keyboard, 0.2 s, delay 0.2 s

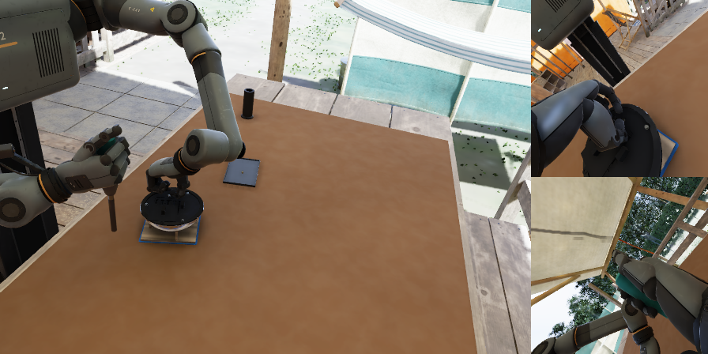R -219 395 703, 44 -33 84, 84 -17 -51, 0, tips 69 94 78, 24 36 85, 6 25 70, -12 22 63. L -178 645 867, -4 100 7, 92 7 -39, 3, tips 17 -32 107, 25 -60 109, 6 -44 75, -13 -40 67. Base. Camera 1478, 6 55 83, 99 -10 0

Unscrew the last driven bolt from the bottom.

L> a1 e8
